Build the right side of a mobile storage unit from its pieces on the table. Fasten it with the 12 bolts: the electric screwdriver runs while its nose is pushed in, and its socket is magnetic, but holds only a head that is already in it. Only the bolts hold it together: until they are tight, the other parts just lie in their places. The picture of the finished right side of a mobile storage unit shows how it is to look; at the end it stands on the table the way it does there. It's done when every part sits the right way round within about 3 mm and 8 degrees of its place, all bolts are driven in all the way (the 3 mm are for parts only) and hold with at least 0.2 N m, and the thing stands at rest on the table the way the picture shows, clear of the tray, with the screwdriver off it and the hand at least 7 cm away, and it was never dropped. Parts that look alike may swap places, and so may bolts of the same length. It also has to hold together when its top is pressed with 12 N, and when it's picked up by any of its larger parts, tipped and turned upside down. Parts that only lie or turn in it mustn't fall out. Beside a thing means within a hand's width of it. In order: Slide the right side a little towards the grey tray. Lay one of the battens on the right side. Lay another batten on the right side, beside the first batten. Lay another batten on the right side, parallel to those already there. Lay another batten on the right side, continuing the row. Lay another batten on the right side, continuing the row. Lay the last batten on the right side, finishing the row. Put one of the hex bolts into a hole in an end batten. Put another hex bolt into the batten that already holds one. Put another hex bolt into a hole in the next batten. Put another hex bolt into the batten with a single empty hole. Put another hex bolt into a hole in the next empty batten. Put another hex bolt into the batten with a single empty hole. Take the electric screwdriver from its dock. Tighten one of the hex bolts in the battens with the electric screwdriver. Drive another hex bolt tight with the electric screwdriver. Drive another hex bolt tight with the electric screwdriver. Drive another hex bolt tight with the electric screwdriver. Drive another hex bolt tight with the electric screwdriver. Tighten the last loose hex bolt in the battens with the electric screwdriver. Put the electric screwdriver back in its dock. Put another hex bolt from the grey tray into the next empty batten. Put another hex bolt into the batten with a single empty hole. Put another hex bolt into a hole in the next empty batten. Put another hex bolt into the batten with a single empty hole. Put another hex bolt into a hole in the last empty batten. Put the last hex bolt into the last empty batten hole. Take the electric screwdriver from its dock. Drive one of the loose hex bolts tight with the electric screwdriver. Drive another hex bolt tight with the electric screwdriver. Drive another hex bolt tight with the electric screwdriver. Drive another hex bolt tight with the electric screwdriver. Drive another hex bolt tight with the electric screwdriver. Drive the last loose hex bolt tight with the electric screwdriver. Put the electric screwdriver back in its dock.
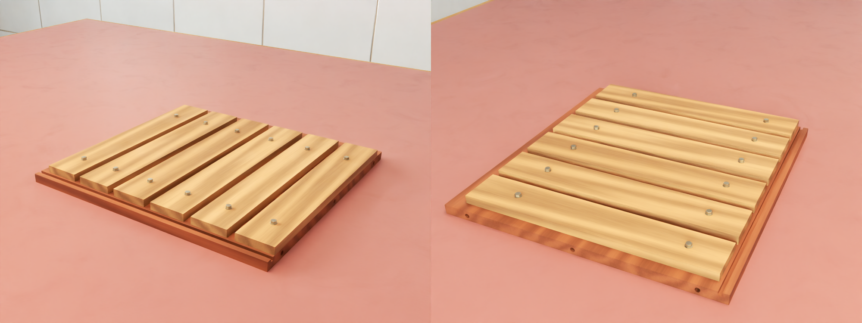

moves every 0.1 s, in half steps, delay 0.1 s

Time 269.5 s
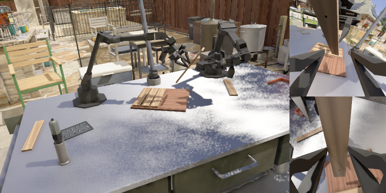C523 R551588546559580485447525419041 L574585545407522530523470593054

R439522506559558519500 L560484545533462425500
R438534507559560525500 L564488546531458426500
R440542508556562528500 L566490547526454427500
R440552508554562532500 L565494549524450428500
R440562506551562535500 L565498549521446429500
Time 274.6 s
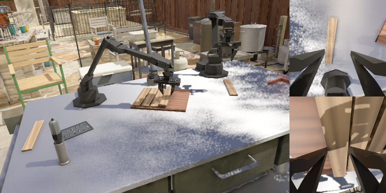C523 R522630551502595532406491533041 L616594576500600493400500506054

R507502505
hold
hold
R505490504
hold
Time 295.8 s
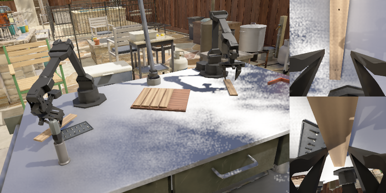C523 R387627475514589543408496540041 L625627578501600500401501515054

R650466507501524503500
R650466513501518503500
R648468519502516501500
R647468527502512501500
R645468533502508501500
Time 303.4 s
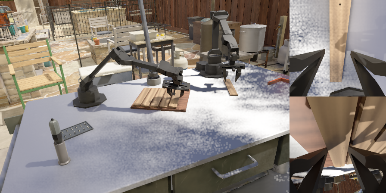C523 R535632547509583555406489532041 L626630579501600501401500515054

hold
hold
hold
hold
hold
hold
hold
hold
hold
hold
hold
hold
R503486497
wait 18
R503486497499500496515
R504486495499500496513
hold
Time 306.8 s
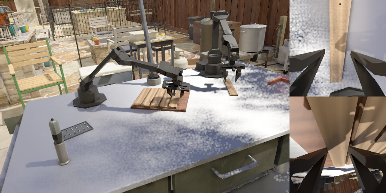C523 R535632547509583555406489532045 L626630579500600501401500515054

R506484496
R506478496
R508468494498500493500
R512454491497502490500
R514436490
R515420488496502488500
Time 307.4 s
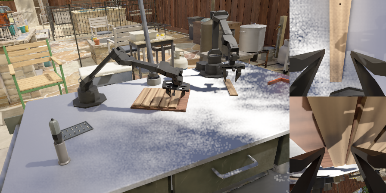C523 R535632547508583556406489531054 L626630579500600501401500515054

R515408488
R514406490
R513414492
R511428493
hold
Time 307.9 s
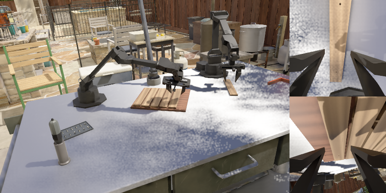C523 R535625546509583556406489532054 L626630579500600501401500515054

hold
hold
hold
hold
hold
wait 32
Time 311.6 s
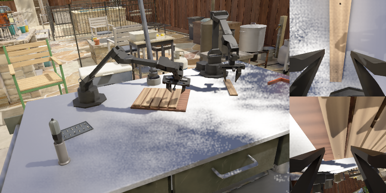C523 R536624546509583555406489532054 L626630579501600502401500515054

hold
L502494494498500499500
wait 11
L502496494
L500502494
L500510494
L498522493
L498532495
L497536497
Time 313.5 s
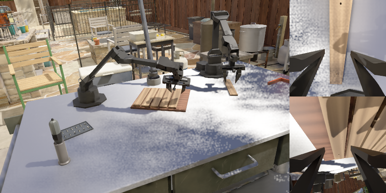C523 R536624546509583555406490532054 L626632578501600501401500516054

L499532497
L498522499
L496512499
hold
hold
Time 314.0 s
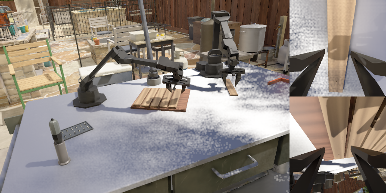C523 R536624546509583555406490532054 L626637578501600501401500515054

hold
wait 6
L499498497498500499460
L499498497498500499460
L499498497498500499460
L498498499500500500460
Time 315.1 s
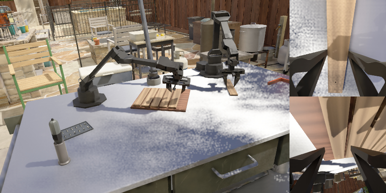C523 R536624546509583555406490532054 L626638578501600501401501515041

L498498499500500500490
L498498499500500500490
L498498499500500500490
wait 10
R506454494497500490500 L499496497
R501454492495498490500 L497488497498500499500
R486450485492492487500 L496476492
R462440476487484483500 L493456485496500501500
R436430464481476481500 L479436469492504499500
R415422453478470477500 L455430448489506500500
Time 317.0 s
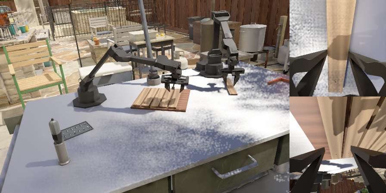C523 R532622545509584553404493526054 L625636579501600503401500515041

R400418447475466476500 L427434436491510501500
R390416446473462475500 L398446428492514504500
R383418447471460475500 L379458427496516505500
R382422449471460475500 L367466431497516503500
R382426449468460476500 L363468432499514504500
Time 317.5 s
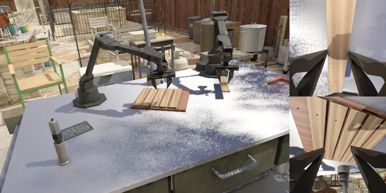C523 R512612536507590542400508500054 L610627569500600501402499522041

R380432449468460476500 L362468434497512503500
R380436451468460478500 L362468434496508505500
R377442452467460480500 L360470433496506505500
R376448454466460483500 L358472434498504506500
R376452454465460485500 L355476435498502506500
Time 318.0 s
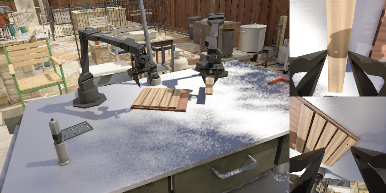C523 R491604527509596528406517471054 L587624558498600502404498528041

R376456454464462487500 L353480437497500508500
R376458454464464489500 L352482439495498507500
R378460456465466492500 L358486441495496509500
R384464463466470494500 L370494447
R400472471472476496500 L392504457494496506500
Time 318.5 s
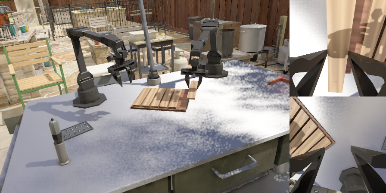C523 R465597518511599507421513441054 L558624546496600503404495527041

R426478480477484498500 L427516472496496505500
R453484488 L455520484
L476514489496500505500
R488488498494498498500 L487504489
L488492492
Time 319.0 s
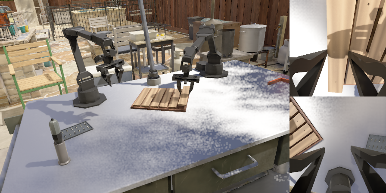C523 R453595514510599498426506433054 L547630543495600504404494526041

hold
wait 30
L493488495
L495490496
L496496494
L499502496
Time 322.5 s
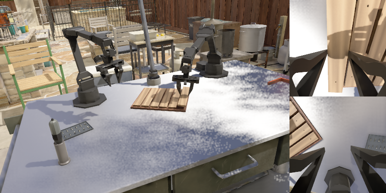C523 R453595515510599498426506433054 L547631542494600503404493525041

L501508496499500502500
L501508496
L501504496
L501500496
L501494496497500501500
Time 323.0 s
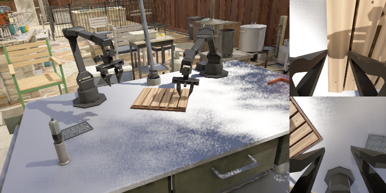C523 R453595515510599498426506433054 L546634542494600503404493525041

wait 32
L502478494495500502500
L501464492492500504500
L501460490492500506500
L503460491
hold
L501464490
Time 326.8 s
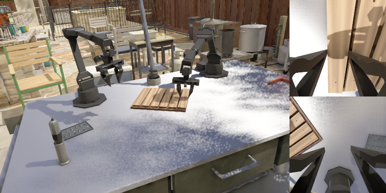C523 R453595515510599498426506433054 L547634543494600503404493526041

L501474492492500504500
L501486492495500502500
L500490494
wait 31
L500490494497500501514
L500488494497500501513
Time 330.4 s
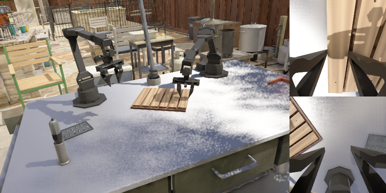C523 R453595515510599498426506433054 L547634542493600502404493526041

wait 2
L501482492495500502500
L500474489494500504500
L497460486492500506500
L495444485492498506500
L495426485
L493412483489498507500
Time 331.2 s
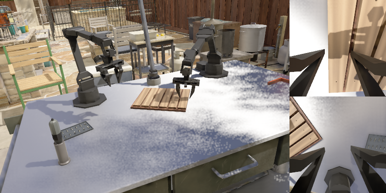C523 R453595515510599498426506433054 L547634543494600503404493526054

L493406483
L495416485
L497428486
hold
hold
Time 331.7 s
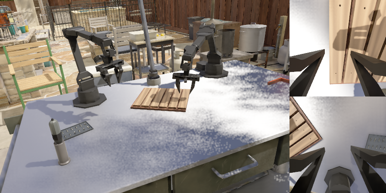C523 R453595515510599498426506433054 L547628542494600502404493526054

hold
hold
hold
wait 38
L496456488
hold
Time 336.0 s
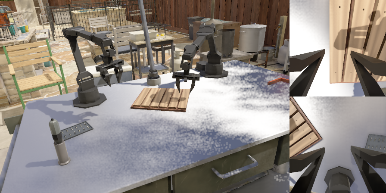C523 R452595515510599498426506433054 L547627542493600502404493526054

hold
hold
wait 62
R500490494497500497460 L499460491
R498492487498500499460 L505458493
R490498473501502504460 L517454500494500504500
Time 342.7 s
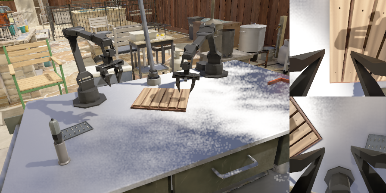C523 R452595515510599498426506433053 L547626542493600501404493525054

R476512449506506513500 L542444513496500501500
R461522425510510520500 L567432522
R440534406517514525500 L589418532496500499500
R426542399520514528500 L599410538494498500500
R416552398526514528500 L608410543494496500500
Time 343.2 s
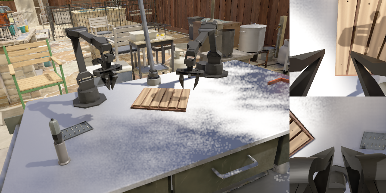C523 R447600506500600504424503436013 L555621546495600502404494526054

R411560404528512529500 L611412546492496499500
R409568416531512526500 L614416549492496499500
R407572426534510525500 L616420550492494499500
R407574433535510521500 L617426553492492499500
R412576439534508518500 L619432553492490499500
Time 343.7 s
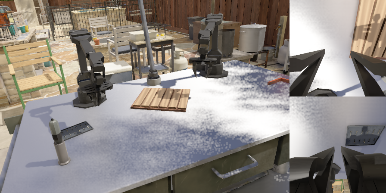C523 R430614490481594527418500442013 L576609555497600501403497524054

R420572444529508515500 L618438555490488499500
R437566452521506512500 L618442557490486499500
R458550464513504507500 L617446559488484498500
R477536475 L613450558488482498500
R490520488502500501500 L605456557488482498500
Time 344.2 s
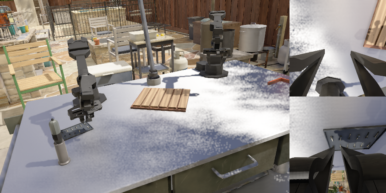C523 R415630481473584547415503447013 L598599566498600497401499516054

R496510494500500500500 L589464553490484499500
L565474543492488499500
R498496495 L540482529
L522486516
hold
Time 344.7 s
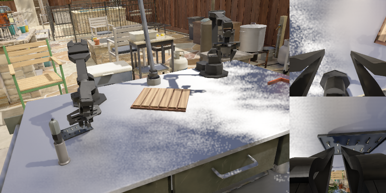C523 R414633481473583549415503448013 L615594575500600493400500506054

hold
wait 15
R498494493496502501500
R498496493496506499500
R499498491496510499500
R497504490496516499500
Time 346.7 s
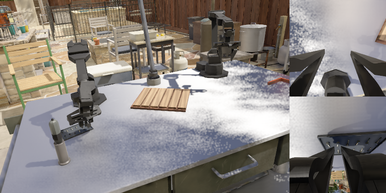C523 R414634481473583549415503448013 L615594576500600493400501506054

R496508494496516501500
R495512496497516501500
R496510499
R498510499500508500500
hold
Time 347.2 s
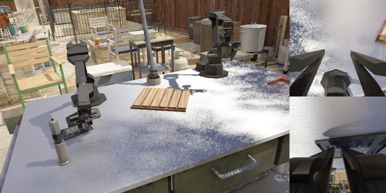C523 R413637481477583551410503456013 L615594576500600493400501506054

R498502499
hold
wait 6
R498496499498502499487 L502490501
hold
hold
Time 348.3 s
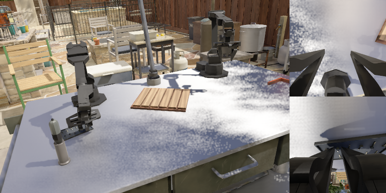C523 R413638481478583552410503456009 L615594576500600493400501506054

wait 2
R502486494496502499500
R502474488492500497500
R503462486
R503452486
R504442484
R502440484491498497500
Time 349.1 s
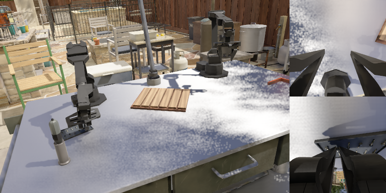C523 R413636481478582553410503457006 L615594576500600493400501506054

R501444485
R501452485
hold
hold
hold
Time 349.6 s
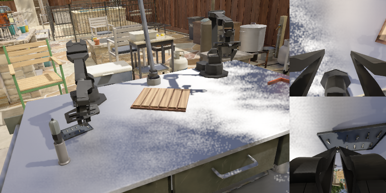C523 R413631481478582552410504456006 L615594576500600493400501506054

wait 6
R505474487491498497500
R512474490489496494500
R534474495488490487500
R568474505485480476500
R601474519484470467500
R627472526481462459500
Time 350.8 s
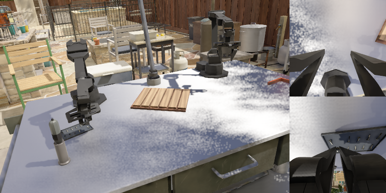C523 R416631481480585549412507453006 L615594576500600493400501506054

R640468531480458455500
R645466533478458454500
R644466537480458455500
R641466544480460455500
R639466550482460455500
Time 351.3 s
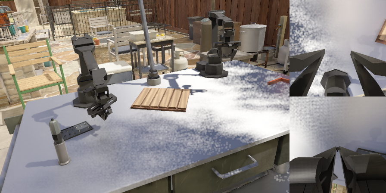C523 R442629487493593537432523430006 L615594576500600493400501506054

R637466556484460456500
R638466560484460456500
R637466568486462457500
R635466574486462457500
R632466577486464457500
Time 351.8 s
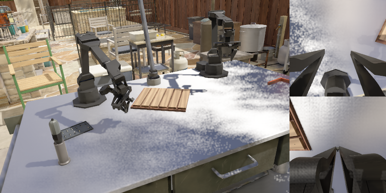C523 R468626498510595530462532413006 L616594576500600493400501506054

R629468578488464457500
R624470581488466457500
R623472582489468460500
R622474586491468461500
R623476589491470459500
